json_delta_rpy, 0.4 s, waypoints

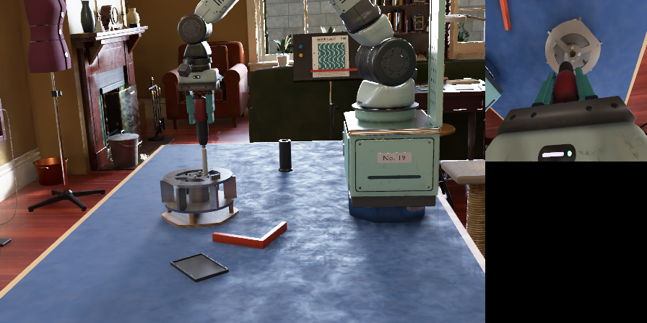R 461 23 260, 0 0 -100, 100 0 0, 37. Camera 162 1527 528, 13 -96 -25, -99 -12 -5

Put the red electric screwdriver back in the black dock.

{"arm": {"position": {"x": -8.4, "y": -26.5, "z": 40.1}, "rotation": {"roll": 0.7, "pitch": 0.1, "yaw": -3.2}, "grip": 0.00}}
